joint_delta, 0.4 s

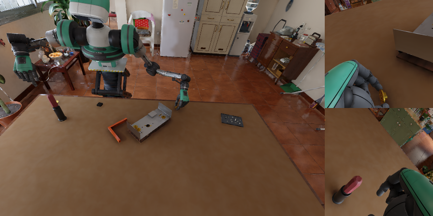R joints 37 73 -11 129 76 -79 21, 446 -259 1019, 0 0 -100, 93 37 0, 23, tips 15 21 124, 15 74 125, 7 44 74, -10 40 66, -21 39 59. L joints -9 27 56 93 66 -78 -24, 336 570 783, 14 -35 -92, -96 -27 -4, 14, tips 14 -27 125, 15 -66 126, 7 -44 65, -10 -42 58, -22 -41 53. Torso joints 229. Base. Camera 1151 407 1515, -74 5 -68, 0 100 7

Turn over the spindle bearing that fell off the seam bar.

R499500501500500501500499t500500500i499499500m500500500r500500500l500500501 L554531522353610430486486t500494498i501507499m500500499r500500499l500500500 B500500500
